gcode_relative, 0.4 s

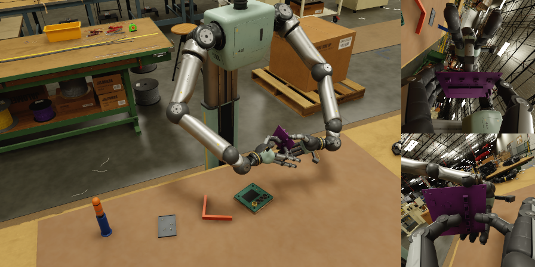R 498 -98 260, 1 100 1, 92 -1 -39, 21, tips 0 -20 129, 23 100 131, 0 19 131, -23 102 129. L 505 -87 256, -34 -92 17, 37 4 93, 99, tips 0 61 145, 23 -53 147, 0 -56 147, -23 -58 147. Base. Camera 1294 -1003 1190, -69 42 -59, 55 84 -5

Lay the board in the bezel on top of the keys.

T1 G91 G1 X-0.6 Y2.8 Z-0.7 A0.0 B0.0 C0.0 S21.6
T2 G91 G1 X0.0 Y0.0 Z0.0 A0.0 B0.0 C0.0 S84.8
